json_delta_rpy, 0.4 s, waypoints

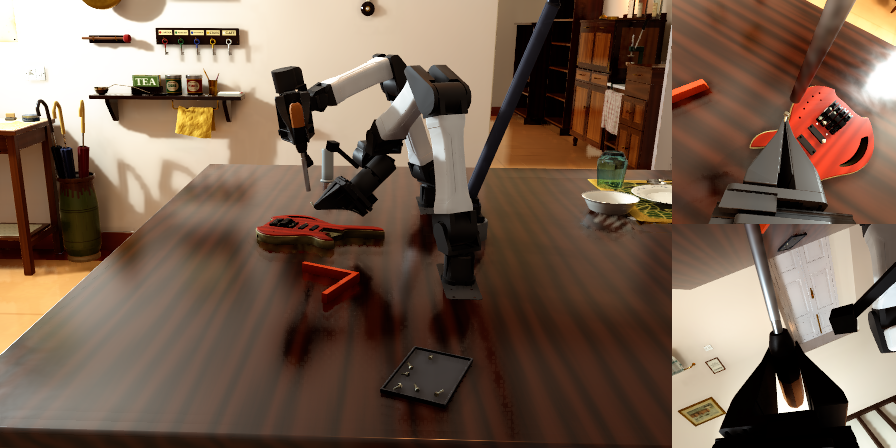R 400 93 1011, -20 98 -7, -97 -19 15, 29. L 361 80 858, 70 28 -66, 36 -93 -1, 2. Camera 263 1599 1262, 4 -96 -28, -100 -4 1

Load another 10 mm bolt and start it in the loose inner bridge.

{"right": {"position": {"x": -1.0, "y": -2.6, "z": -12.9}, "rotation": {"roll": -0.5, "pitch": 1.1, "yaw": 0.6}, "grip": 0.26}, "left": {"position": {"x": 7.4, "y": -3.3, "z": -6.3}, "rotation": {"roll": 0.6, "pitch": -0.5, "yaw": -1.2}, "grip": 0.00}}
